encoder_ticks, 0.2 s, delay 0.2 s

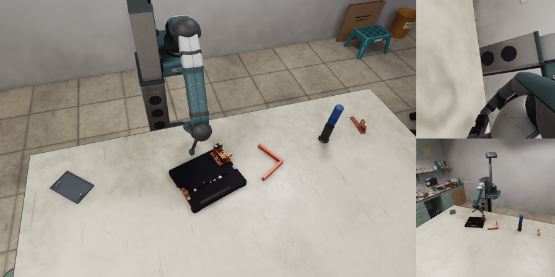R joints 92 56 84 86 138, 54 -416 51, 42 25 -87, -50 86 1, 19, tips 16 23 124, 15 69 125, 7 45 64. Torso joints 606. Base. Camera -117 -1262 1047, 16 63 -76, 97 -24 0
3099,2688,3001,3032,3614,19,16,23,124,15,69,125,7,45,64,606,0,0,2048

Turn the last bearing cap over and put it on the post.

3100,2688,3000,3032,3613,4,16,31,123,16,61,124,7,45,64,606,104,0,2046
